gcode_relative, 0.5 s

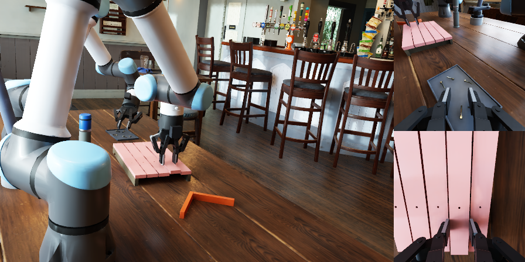R 438 -81 821, 0 -2 -100, 99 -12 0, 34. L 464 399 802, -49 -67 -56, -80 59 0, 32. Camera -118 -1096 1239, 52 81 -27, 85 -52 10

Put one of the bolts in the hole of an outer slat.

T1 G91 G1 X-0.1 Y0.4 Z-0.3 A-0.2 B0.0 C-0.5 S24.4
T2 G91 G1 X4.2 Y7.3 Z0.0 A0.0 B0.0 C-1.5 S32.2
